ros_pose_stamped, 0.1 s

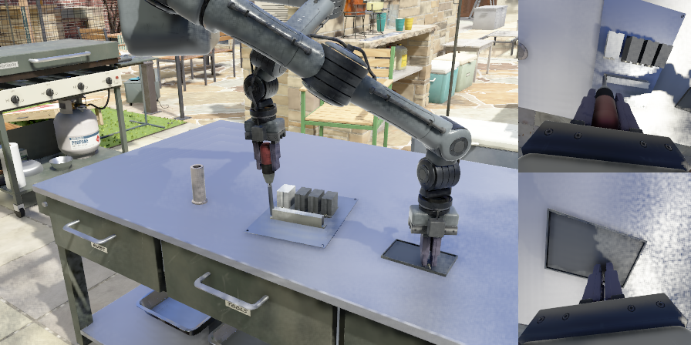R 562 -222 18, 0 0 -100, 99 -12 0, 9. L 205 25 161, 6 -2 -100, 91 -42 6, 34. Base. Camera 212 -1180 601, -2 93 -36, 100 1 -3
right_pose: {position: {x: 0.5619, y: -0.2217, z: 0.0176}, orientation: {x: 0.748, y: 0.664, z: -0.002, w: 0.001}}
right_gripper: {position: 0.0093}
left_pose: {position: {x: 0.2050, y: 0.0251, z: 0.1608}, orientation: {x: 0.842, y: 0.539, z: 0.021, w: 0.025}}
left_gripper: {position: 0.0338}
base: {forward: 0.0000, left: 0.0000, turn_left: 0.000}

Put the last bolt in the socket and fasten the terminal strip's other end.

right_pose: {position: {x: 0.5618, y: -0.2212, z: 0.0154}, orientation: {x: 0.748, y: 0.664, z: -0.001, w: 0.002}}
right_gripper: {position: 0.0096}
left_pose: {position: {x: 0.2057, y: 0.0255, z: 0.1589}, orientation: {x: 0.841, y: 0.540, z: 0.024, w: 0.023}}
left_gripper: {position: 0.0101}
base: {forward: 0.0000, left: 0.0001, turn_left: 0.000}
